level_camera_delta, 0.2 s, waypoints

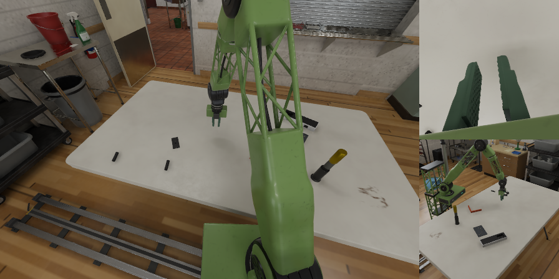R 39 662 711, 0 100 1, 100 0 -8, 22. Base. Head 2 48. Camera 747, 0 74 67, 100 0 0

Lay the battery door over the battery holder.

R500500500500500500500 B500500565
